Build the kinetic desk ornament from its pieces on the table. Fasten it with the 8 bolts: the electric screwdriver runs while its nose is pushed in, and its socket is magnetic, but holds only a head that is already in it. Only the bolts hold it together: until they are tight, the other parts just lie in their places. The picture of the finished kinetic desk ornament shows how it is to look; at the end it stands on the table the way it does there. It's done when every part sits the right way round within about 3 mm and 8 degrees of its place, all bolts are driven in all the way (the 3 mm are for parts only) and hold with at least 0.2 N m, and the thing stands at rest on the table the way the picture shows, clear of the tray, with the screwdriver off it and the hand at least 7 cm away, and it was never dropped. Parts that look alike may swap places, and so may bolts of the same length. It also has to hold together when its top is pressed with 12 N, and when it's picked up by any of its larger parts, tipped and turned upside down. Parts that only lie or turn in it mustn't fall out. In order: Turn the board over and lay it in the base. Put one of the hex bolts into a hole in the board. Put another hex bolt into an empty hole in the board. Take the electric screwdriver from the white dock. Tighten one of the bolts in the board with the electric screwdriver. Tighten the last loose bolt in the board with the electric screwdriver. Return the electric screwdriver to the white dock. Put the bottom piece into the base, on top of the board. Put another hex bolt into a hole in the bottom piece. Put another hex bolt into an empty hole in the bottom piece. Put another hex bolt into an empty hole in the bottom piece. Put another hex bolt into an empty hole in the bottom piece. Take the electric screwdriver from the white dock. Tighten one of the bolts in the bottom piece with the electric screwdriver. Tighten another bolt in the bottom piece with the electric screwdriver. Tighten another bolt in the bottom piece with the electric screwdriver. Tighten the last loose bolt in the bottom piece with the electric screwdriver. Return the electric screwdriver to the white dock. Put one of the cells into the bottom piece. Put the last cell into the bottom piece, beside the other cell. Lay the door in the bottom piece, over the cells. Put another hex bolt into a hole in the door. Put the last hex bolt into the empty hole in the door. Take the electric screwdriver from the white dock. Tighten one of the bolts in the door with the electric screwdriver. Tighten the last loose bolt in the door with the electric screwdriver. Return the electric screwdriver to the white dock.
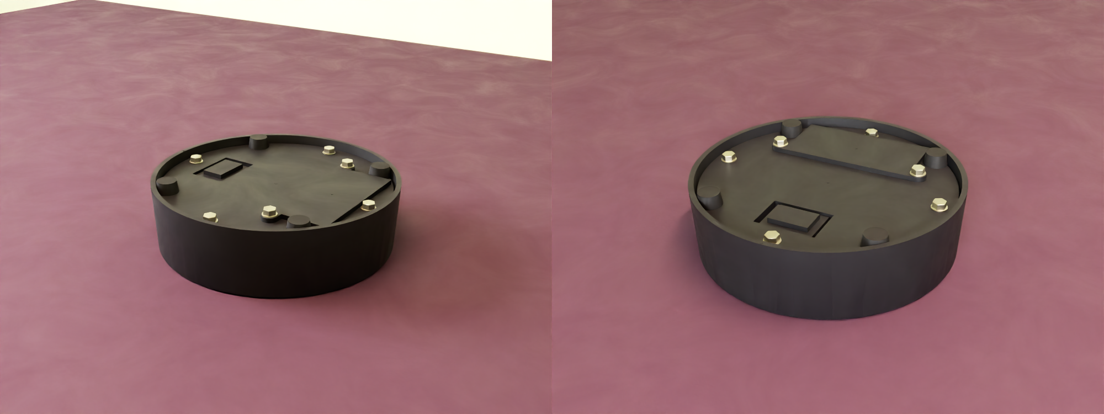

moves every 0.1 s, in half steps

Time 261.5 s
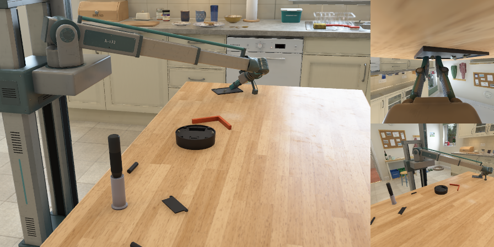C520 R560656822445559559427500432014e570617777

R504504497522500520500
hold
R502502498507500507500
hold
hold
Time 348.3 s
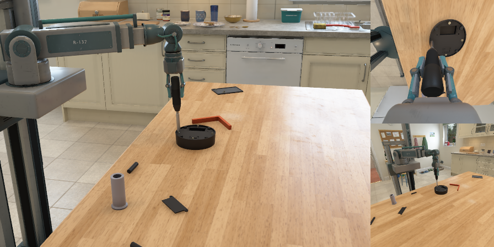C520 R486612647505600498599494485032e459556643

hold
hold
hold
hold
R502506500501500504500
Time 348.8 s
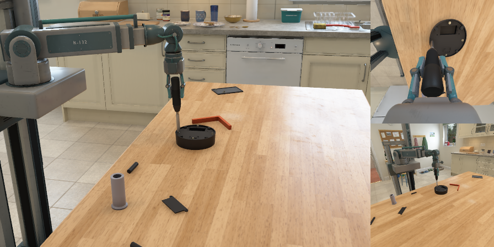C520 R486613647505600498599495485032e459557643

R506514499501500506500
R508520499501500508500
R510524498501500508500
R508522499501500508500
hold
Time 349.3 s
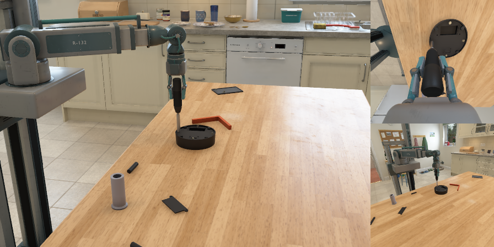C520 R488614647502600499599498485032e462558642

R504522499
R502524500
R502524500
R504524499
R504526501
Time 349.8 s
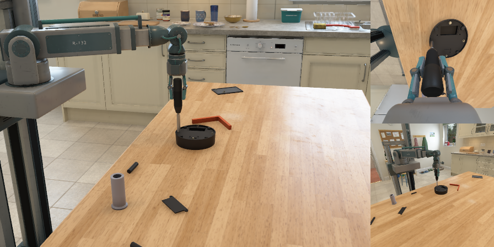C520 R488614647501600499599499485032e463558642

R506526501
R506526501
R508526501
hold
R508526499
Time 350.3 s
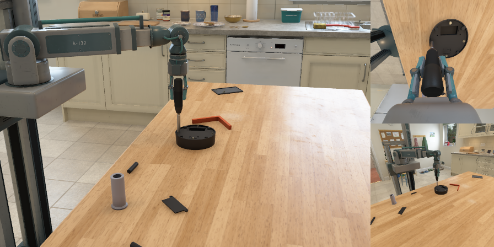C520 R489614647499600499599501485032e465558642

hold
R506528499
hold
hold
hold
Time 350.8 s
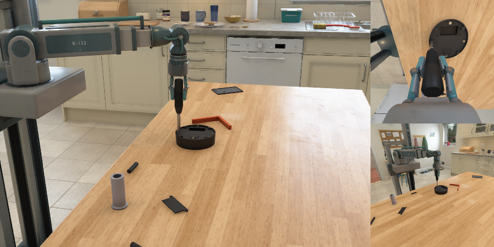C520 R489614647499600499599501485032e465558642

hold
hold
hold
hold
hold
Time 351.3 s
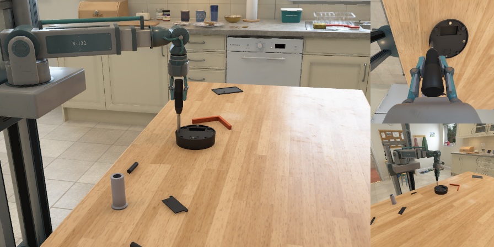C520 R489615647499600499599501485032e465558642

hold
hold
hold
hold
hold
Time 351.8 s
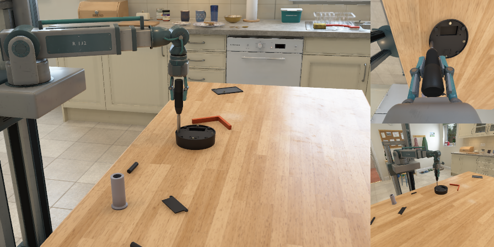C520 R489615647499600499599501485033e465559642

hold
hold
hold
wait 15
R506518497504500501500
R508506488511500506500
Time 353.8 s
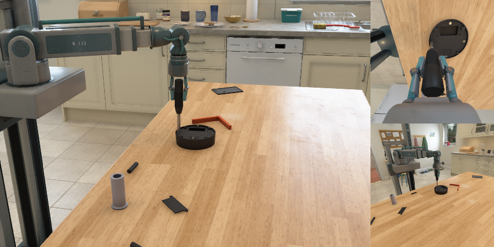C520 R489615646499600500599501485033e465559642

R514502479519500515500
R525502469527500524500
R534504461534502530500
R539510456539500534500
R541514456539500534500
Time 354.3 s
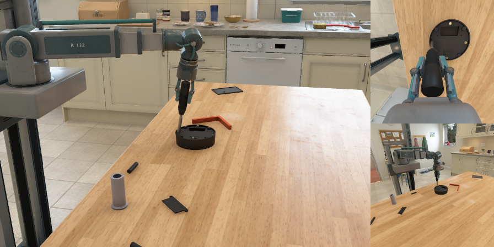C520 R494615640484597517597519487033e476559630

R537516459536500532500
R529514468529500525500
R517508481
R508498490510500508500
R501484496
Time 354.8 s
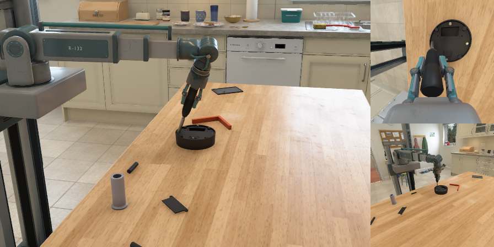C520 R499617635472591531594532490033e490564618

R500478498
hold
hold
hold
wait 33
R500494500
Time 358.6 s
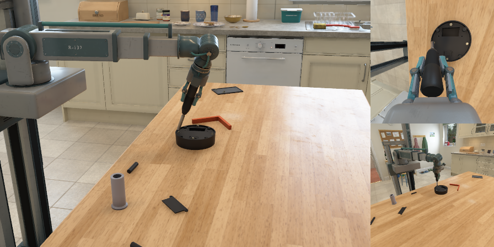C520 R499614635471590532594533491033e490562617

R502478498496508501500
R501462496491518504500
R502454491481536506500
R504456489472556505500
R504466487467570506500
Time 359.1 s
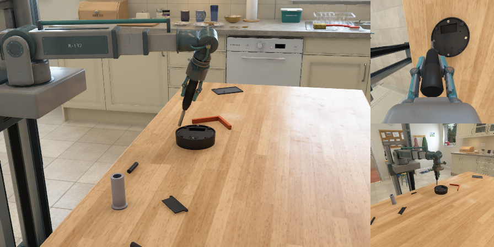C520 R499609634474592529591534475032e489557618

R506478487464580505500
R506486487464586505500
R507494484466588502500
R507496484467590500500
R507496484469590498500
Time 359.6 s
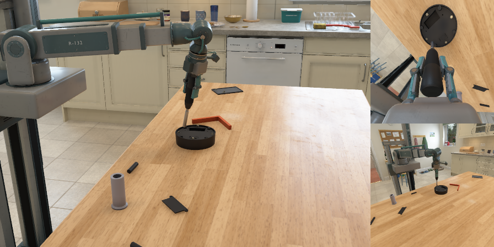C520 R500606631485597518562524425032e484552621

R505498485471590497500
R505498485473590495500
R505500485476590492500
R506502487478586490500
R504510487484572491500
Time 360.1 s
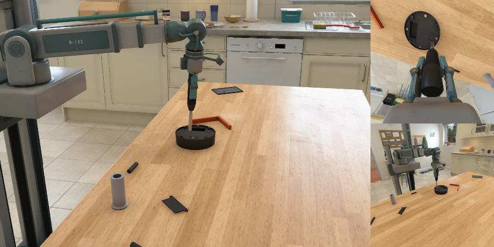C520 R501606629495600506510507401032e479551624

R502518489488556492500
R501522494493536495500
R502520498
R500514500
hold
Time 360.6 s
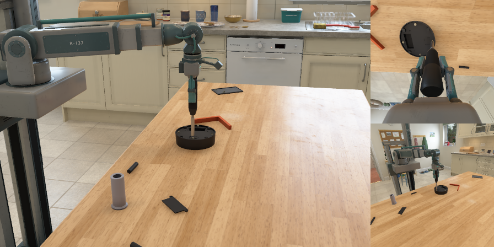C520 R501610627500600501484501401032e477554625

hold
hold
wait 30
R500500500
R502502498
R502506498
